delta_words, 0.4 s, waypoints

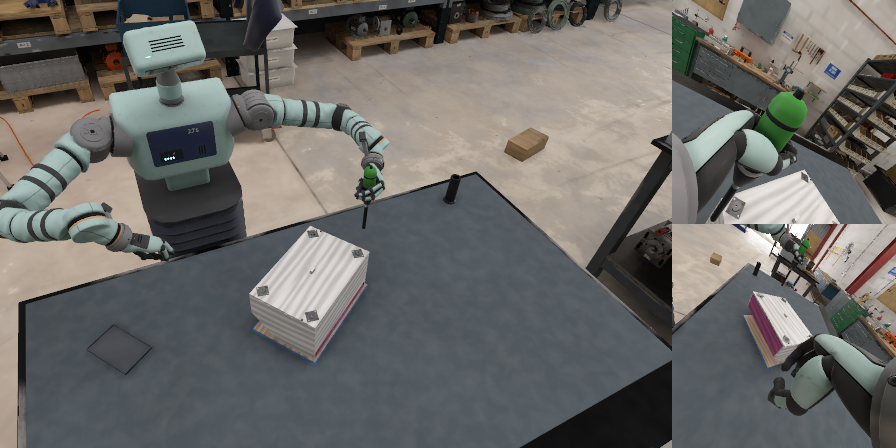R -391 855 751, 0 98 20, 100 -1 7, 4, tips 15 27 91, 15 52 91, 6 37 62. L 104 787 943, -67 22 -71, -73 -5 68, 0, tips 12 -34 103, 17 -39 104, 4 -37 101. Base. Camera 1151, 4 69 72, 100 -5 0

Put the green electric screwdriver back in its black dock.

R right 0 tipaway 0 close 1t500500500i500500500m500500500 L right 79 down 5 away 125 ccw 13t507482493i498521487m500501499 B500500500
